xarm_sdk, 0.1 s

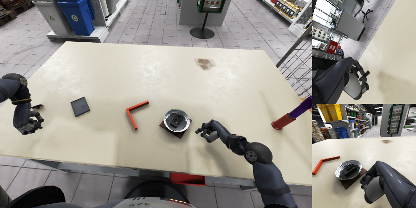R 393 -168 811, 11 68 -73, 99 -7 8, 0, tips 21 44 80, 17 47 124, 6 43 74, -10 40 66, -22 39 59. L 373 572 794, -2 -31 -95, 98 -17 4, 0, tips 18 -37 106, 18 -58 107, 7 -44 64, -10 -42 57, -22 -41 52. Base. Camera 124 5 1358, 60 4 -80, 7 -100 0
right.set_servo_cartesian([392.6, -168.2, 810.8, 173.5, -42.8, 90.6])
right.set_gripper_position(0)
right.move_thumb(21.0, 44.2, 80.2)
right.move_index(17.4, 46.8, 124.2)
right.move_middle(5.7, 43.2, 74.2)
right.move_ring(-10.3, 40.3, 66.1)
right.move_little(-22.2, 38.6, 59.2)
left.set_servo_cartesian([373.3, 572.4, 793.8, 177.7, 18.1, 79.4])
left.set_gripper_position(0)
left.move_thumb(18.1, -37.3, 106.1)
left.move_index(18.4, -58.2, 107.4)
left.move_middle(6.6, -44.5, 64.4)
left.move_ring(-10.1, -42.2, 57.1)
left.move_little(-21.9, -41.4, 51.9)
base.move(0.0, 0.0, 0.0)

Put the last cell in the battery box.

right.set_servo_cartesian([392.7, -168.4, 810.7, 173.5, -42.8, 90.6])
right.move_thumb(20.8, 44.1, 79.9)
right.move_index(16.9, 48.3, 124.9)
right.move_middle(5.7, 43.2, 74.3)
right.move_ring(-10.3, 40.3, 66.2)
right.move_little(-22.1, 38.5, 59.2)
left.set_servo_cartesian([377.5, 545.0, 803.3, 173.0, 23.9, 66.2])
left.move_thumb(18.2, -40.2, 104.9)
left.move_index(18.5, -56.0, 105.8)
left.move_middle(6.6, -44.5, 65.2)
left.move_ring(-10.4, -41.5, 57.8)
left.move_little(-21.2, -40.7, 52.3)
